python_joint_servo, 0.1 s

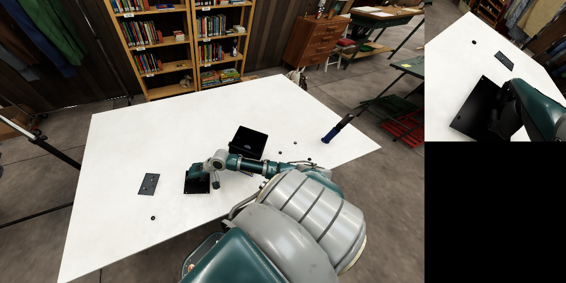R joints -9 49 -22 111 58 -44 -29, 381 -175 11, 3 3 -100, 64 77 5, 9, tips 17 29 106, 17 65 108, 6 43 74, -10 40 66, -21 39 59. Torso joints 760. Base. Head -40 52. Camera 109 -52 715, 47 -39 -79, -64 -77 0
arm.servo_j([-0.158, 0.853, -0.387, 1.930, 1.009, -0.763, -0.511])
arm.gripper.move(0.009)
arm.move_thumb(0.017, 0.029, 0.106)
arm.move_index(0.017, 0.065, 0.108)
arm.move_middle(0.006, 0.043, 0.074)
arm.move_ring(-0.010, 0.040, 0.066)
arm.move_little(-0.021, 0.039, 0.059)
torso.move(0.760)
base.move(0.000, 0.000, 0.000)
head.move(-0.696, 0.909)

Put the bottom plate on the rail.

arm.servo_j([-0.157, 0.849, -0.390, 1.925, 1.008, -0.760, -0.513])
arm.gripper.move(0.010)
arm.move_index(0.017, 0.064, 0.108)
head.move(-0.693, 0.909)
